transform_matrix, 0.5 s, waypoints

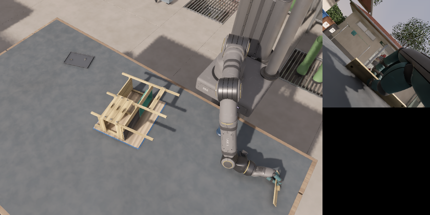R 335 418 17, -15 70 -69, -15 68 72, 1, tips 13 35 103, 17 48 105, 4 49 105. Base. Camera 984 296 1138, -48 -35 -81, -61 80 1
matrix: -0.977 -0.149 -0.154 0.335 -0.214 0.677 0.704 0.418 -0.001 0.721 -0.693 0.017; gripper: 0.001; thumb: 0.013 0.035 0.103; index: 0.017 0.048 0.105; middle: 0.004 0.049 0.105
base: 0.000 0.000 0.000

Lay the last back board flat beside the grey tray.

matrix: -0.977 -0.150 -0.154 0.339 -0.215 0.677 0.704 0.403 -0.001 0.720 -0.694 0.018; gripper: 0.006; thumb: 0.013 0.032 0.103; index: 0.017 0.050 0.104; middle: 0.004 0.051 0.105
